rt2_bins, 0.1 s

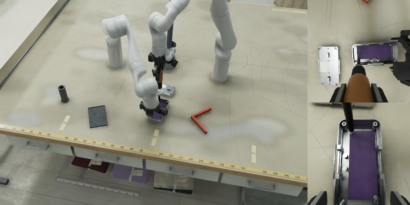R 474 13 59, -37 4 -93, 12 99 0, 85. L 358 13 228, 0 0 -100, 98 -19 0, 36. Camera 1592 258 1328, -68 -15 -72, -21 98 -1

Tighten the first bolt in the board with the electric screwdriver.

0 128 128 128 128 128 128 0 128 128 128 128 128 128 254
